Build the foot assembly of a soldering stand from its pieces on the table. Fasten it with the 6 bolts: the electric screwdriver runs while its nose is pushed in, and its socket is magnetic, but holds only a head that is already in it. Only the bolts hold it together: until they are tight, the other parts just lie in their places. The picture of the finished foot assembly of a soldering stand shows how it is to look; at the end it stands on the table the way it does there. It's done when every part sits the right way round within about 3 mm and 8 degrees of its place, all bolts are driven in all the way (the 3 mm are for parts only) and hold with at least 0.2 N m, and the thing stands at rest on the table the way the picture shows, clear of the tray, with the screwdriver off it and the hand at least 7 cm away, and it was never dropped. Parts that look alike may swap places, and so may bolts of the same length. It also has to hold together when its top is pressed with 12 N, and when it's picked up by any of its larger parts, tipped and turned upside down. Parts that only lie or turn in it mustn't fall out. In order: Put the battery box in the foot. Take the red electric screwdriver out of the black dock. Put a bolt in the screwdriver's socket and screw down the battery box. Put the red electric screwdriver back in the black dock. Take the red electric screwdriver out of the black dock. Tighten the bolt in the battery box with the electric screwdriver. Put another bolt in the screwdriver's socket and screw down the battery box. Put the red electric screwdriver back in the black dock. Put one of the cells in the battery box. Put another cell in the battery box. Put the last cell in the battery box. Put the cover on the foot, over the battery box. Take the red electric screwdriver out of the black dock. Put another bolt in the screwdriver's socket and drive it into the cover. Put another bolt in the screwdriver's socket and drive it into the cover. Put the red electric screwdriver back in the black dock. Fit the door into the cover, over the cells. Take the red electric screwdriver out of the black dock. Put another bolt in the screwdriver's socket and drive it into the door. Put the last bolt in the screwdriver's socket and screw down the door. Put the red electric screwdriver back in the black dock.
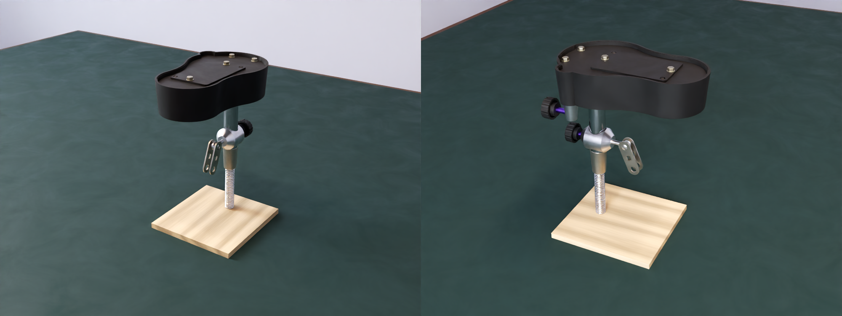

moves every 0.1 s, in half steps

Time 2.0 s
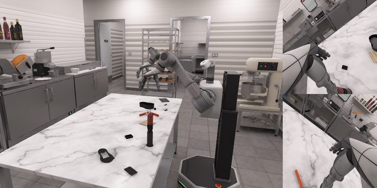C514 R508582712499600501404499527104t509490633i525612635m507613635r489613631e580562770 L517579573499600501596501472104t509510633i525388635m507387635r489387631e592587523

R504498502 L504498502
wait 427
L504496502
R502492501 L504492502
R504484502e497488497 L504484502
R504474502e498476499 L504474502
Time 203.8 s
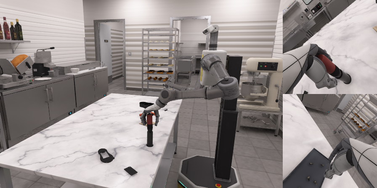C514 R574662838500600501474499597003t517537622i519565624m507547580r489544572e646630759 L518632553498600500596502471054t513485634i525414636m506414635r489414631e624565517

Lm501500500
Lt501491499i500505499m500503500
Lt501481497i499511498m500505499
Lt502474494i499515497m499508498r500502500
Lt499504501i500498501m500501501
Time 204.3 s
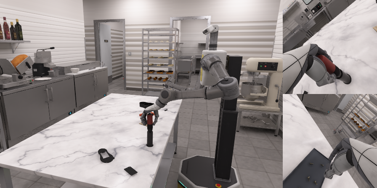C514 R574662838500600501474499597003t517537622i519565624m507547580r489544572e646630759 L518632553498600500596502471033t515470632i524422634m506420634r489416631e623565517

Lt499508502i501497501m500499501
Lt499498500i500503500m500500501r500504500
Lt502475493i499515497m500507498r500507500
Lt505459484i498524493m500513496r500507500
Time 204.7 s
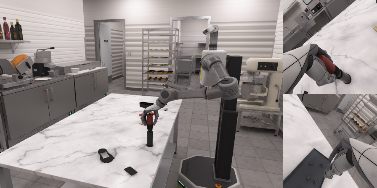C514 R574662838500600501474499597003t517537622i519565624m507547580r489544572e646630759 L518632553498600500596502471032t515470633i525422635m506421635r489421631e624565517

Lt504461482i498525492m500512496
Lt504461482i497527491m500514496r500502500
Lt504462482i497528491r500503500
Lt504462482
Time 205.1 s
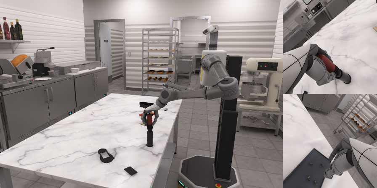C514 R574662838500600501474499597003t517537622i519565624m507547580r489544572e646630759 L518632553498600500596502472029t516468633i525423635m506422635r489426631e624565517

Lt504462482
L502494501t504461482
Lt504461482
Lt504461482
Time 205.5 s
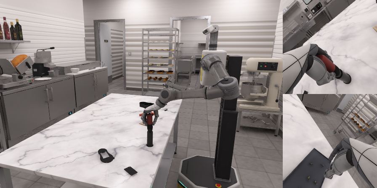C514 R574662838500600501474499597003t517537622i519565624m507547580r489544572e646630759 L518632553499600500596501472029t516468633i525423635m507422635r489428631e624565517

Lt504461482
Lt504461482
Lt504461482
Lt504461482
Lt504461482
Lt504461482
Lt504461482
Lt504461482
Lt504461482
Lt504461482
Lt504461482
Lt504461482
Lt504461482
Lt504461482
Lt504461482
Lt504461482
Lt504461482
Lt503461482
L502490501t503461482
L502480501t503461482
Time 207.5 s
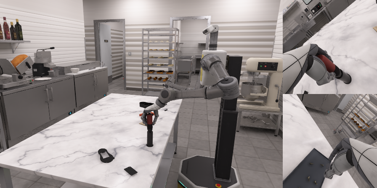C514 R574662838500600501474499597003t517537622i519565624m507547580r489544572e646630759 L517632553498600500596502471029t516468633i525423635m507422635r489428631e623565517

L503470503t503461482
L503458503t503462482
L501442503t503462482
L502428501t503462482
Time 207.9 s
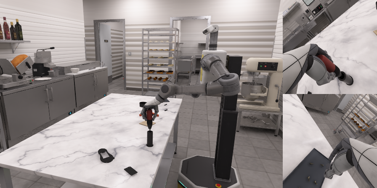C514 R574662838500600501474499597003t517537622i519565624m507547580r489544572e646630759 L517622553498600500596502471029t516468633i525423635m507422635r489428631e623560516

L504420502t503462482
L500418509503502499500t503462482
L495420520503506497500t503462482
L489428539506512496500t503462482
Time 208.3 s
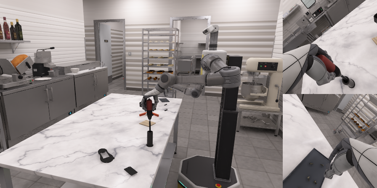C514 R574662838500600501474499597003t517537622i519565624m507547580r489544572e646630759 L516607556499600502595502469029t516468633i525423635m507422635r489428631e623549514

L485440557510518493500t503462482
L482452573510526492500t503462482
L481460586511530494500t503462482
L482466593511532494500t503462482
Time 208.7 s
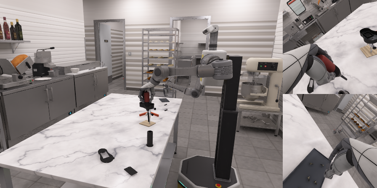C514 R574662838500600501474499597003t517537622i519565624m507547580r489544572e646630759 L513598572505599509587500451029t516468633i525423635m507422635r489428631e611539515

L483470596511534496500t503462482
L485468596510536498500t503462482
L489468594509536500500t503462482
L491466593508538501500t503462482
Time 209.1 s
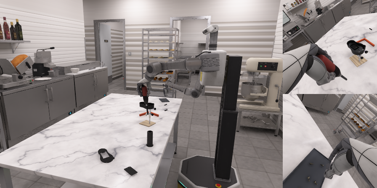C514 R574662838500600501474499597003t517537622i519565624m507547580r489544572e646630759 L510593592511599512572501430029t516468633i525423635m506422635r489428631e596531520

L492466595508542501500t503462482
L495466599505544502500t503462482
L498464598505546504500t503462482
L502460597504548506500t503462482
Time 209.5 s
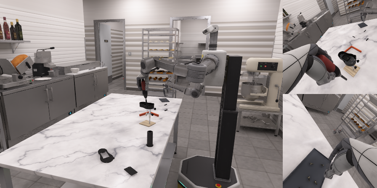C514 R574662838500600501474499597003t517537622i519565624m507547580r489544572e646630759 L508586612513598512546504411029t516468633i525423635m506422635r489428631e580545526

L507456595503548508500t503462482
L513456593500548509500t503462482
L519456590500550511500t503462482
L521458586499552513500t503462482
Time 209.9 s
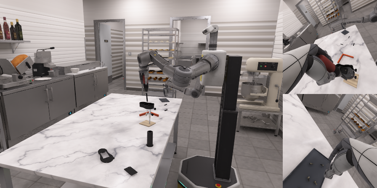C514 R574662838500600501474499597003t517537622i519565624m507547580r489544572e646630759 L510578631509599507510506401029t516468633i525423635m506422635r489428631e563553538

L520460582499550513500t503462482
L519468570497546512500t503462482
L519480559498540510500t503462482
L520498544497530507500t503462482
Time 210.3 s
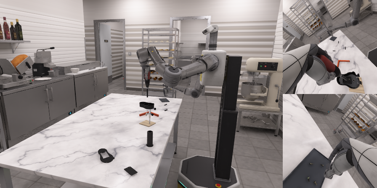C514 R574662839500600501474499597003t517537622i519565624m507547580r489544572e646630759 L514574645503600502478503402029t516468633i525423635m506422635r489428631e550554551

L516516529498520505500t503462482m500514495
L511528514501510503500t503462482
L505536502t503462482
L503532499t502462482
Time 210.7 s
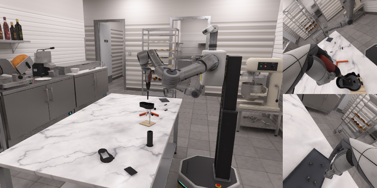C514 R574662839500600501474499597003t517537622i519565624m507547580r489544572e646630759 L515581648501600502472502404029t516468633i525423635m507422635r489428631e549558554

L503520499t502462482
L502506501t502462482
L502500501499500502500t502462482
Lt502462482
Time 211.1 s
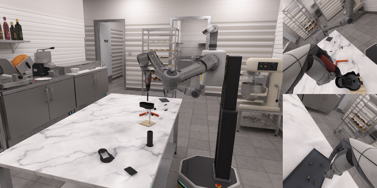C514 R574662839500600501474499597003t517537622i519565624m507547580r489544572e646630759 L515583648501600501472502404029t516468633i525423635m507422635r489428631e549560554

Lt502462482
Lt502462482
Lt502462482
Lt502462482
Lt502462482
Lt502462482
Lt502462482
Lt502462482
Lt502462482
Lt502462482
Lt502462482
Lt502462482
Lt502462482
Lt502462482
Lt502462482
Lt502462482
Lt502462482
Lt502462482
Lt502462482
Lt502462482
Lt502462482
Lt502462482
Lt502462482
Lt502462482
Lt502462482
Lt502462482
Lt502462482
Lt502462482
Lt502462482
Lt502462482
Lt502462482
L503498499t502462482
L503506497503500499500t502462482
L502516495505500498500t502462482
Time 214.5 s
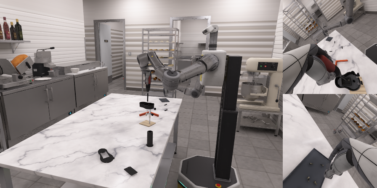C514 R574662839500600501474499597003t517537622i519565624m507547580r489544572e646630759 L515584647501600503472503404029t516468633i525423635m507422635r489428631e550561554

L501524492506500496500t502462482
L503528493505500498500t502462483
L503520497503500499500t502462483
L503510499t502462482
